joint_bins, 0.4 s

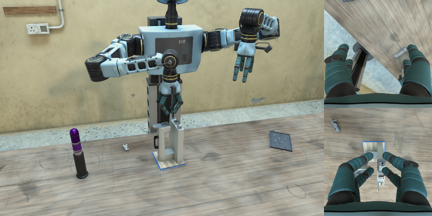R joints 80 36 -76 111 86 -101 -23, 419 -98 215, 0 0 -100, -11 99 0, 17, tips 19 -17 131, 19 17 131, -19 17 131, -19 -17 131. L joints 115 50 -91 102 -70 104 14, 446 209 362, 0 0 -100, 77 -64 0, 112, tips 19 66 131, 19 -66 131, -19 -66 131, -19 66 131. Torso joints 688. Base. Camera 1327 -333 709, -87 19 -46, 22 98 0

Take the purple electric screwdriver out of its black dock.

134 128 127 127 133 127 129 40 128 128 128 128 128 128 128 128 128 128 128 128 128 128 128 128 128 128 128 255 128 128 128 128 128 128 128 128 128 128 128 128 127 128 128 128
